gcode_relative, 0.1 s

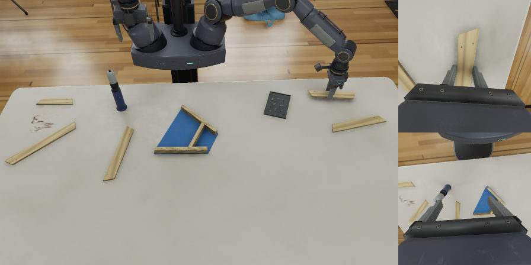R 354 -129 334, 0 0 -100, 0 100 0, 110. L 369 684 27, 0 0 -100, -99 13 1, 38. Base. Camera 1386 131 1011, -63 -2 -77, 0 100 -4

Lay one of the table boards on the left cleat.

T2 G91 G1 X-0.4 Y0.2 Z0.6 A0.0 B0.0 C0.0 S32.2
